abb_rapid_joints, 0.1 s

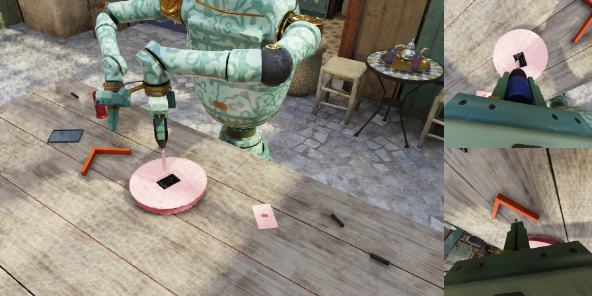R joints 44 77 -67 129 55 -49 3, 420 -268 88, 49 31 -81, -86 33 -39, 2. L joints 105 16 -96 90 129 -104 60, 494 35 232, 1 0 -100, -72 -70 -1, 37. Torso joints 305. Base. Camera 1134 675 836, -67 -45 -60, -57 82 1
T_ROB_R: MoveAbsJ [43.8,77.0,-67.3,129.4,55.1,-48.5,2.7], vmax, fine, tool0;
T_ROB_R: g_MoveTo 1.9;
T_ROB_L: MoveAbsJ [105.3,16.4,-95.9,89.7,128.9,-103.8,59.6], vmax, fine, tool0;
T_ROB_L: g_MoveTo 36.7;
Set_torso [305.0];
Set_base [0.0,0.0,0.0];

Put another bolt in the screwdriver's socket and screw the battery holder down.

T_ROB_R: MoveAbsJ [40.9,76.3,-68.3,131.8,42.1,-44.2,-5.3], vmax, fine, tool0;
T_ROB_R: g_MoveTo 0.4;
T_ROB_L: MoveAbsJ [105.4,16.5,-95.8,89.8,128.9,-103.7,59.8], vmax, fine, tool0;
T_ROB_L: g_MoveTo 27.1;
Set_base [0.0,0.1,0.0];
